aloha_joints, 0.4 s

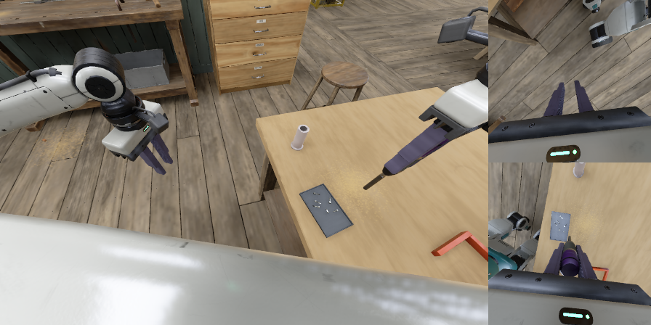R joints 110 64 -92 121 -74 99 28, 369 -269 257, 0 -1 -100, 51 -86 1, 29. L joints 65 63 -66 124 82 -98 138, 368 268 131, 0 0 -100, -98 17 0, 26. Torso joints 348. Base. Camera 140 10 543, 54 8 -84, 14 -99 0
[1.138, 1.106, -1.152, 2.172, 1.429, -1.704, 2.412, 0.20, 1.920, 1.109, -1.610, 2.110, -1.297, 1.727, 0.488, 0.23, 0.348, 0.000, 0.000, 0.000]

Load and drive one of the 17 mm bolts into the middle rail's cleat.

[1.151, 1.034, -1.160, 2.134, 1.416, -1.721, 2.392, 0.20, 1.926, 1.183, -1.602, 2.143, -1.291, 1.744, 0.499, 0.00, 0.348, 0.000, 0.000, -0.077]
